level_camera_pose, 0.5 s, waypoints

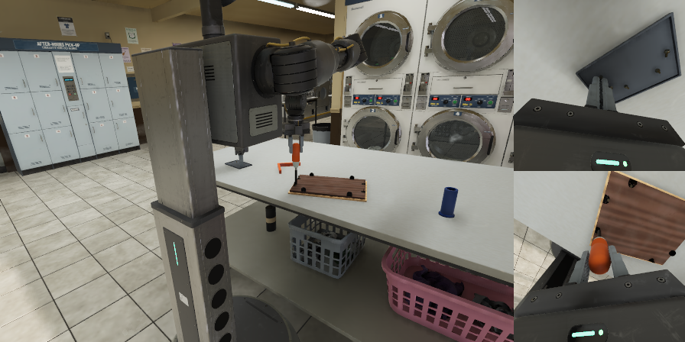R 155 310 1158, 0 100 0, 99 0 15, 34. L -113 477 1517, 0 100 0, 8 0 100, 2. Base. Camera 492, -2 32 95, 100 5 0
R539577540500600500599500515034 L472619629500600500508500600002 B500500500

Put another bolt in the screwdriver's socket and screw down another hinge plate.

R538579539500600500599500515024 L472619629500600500508500600000
